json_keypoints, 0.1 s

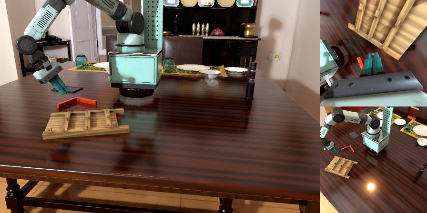R 417 -223 120, -27 44 -85, 75 -46 -48, 6. Camera 1436 313 429, -94 -12 -33, -13 99 1
{"arm": {"points": [449.9, -275.9, 222.3, 407.4, -216.7, 126.1, 427.1, -228.6, 113.6]}}

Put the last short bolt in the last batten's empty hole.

{"arm": {"points": [497.9, -260.7, 217.8, 459.6, -205.3, 118.0, 477.1, -211.4, 109.9]}}
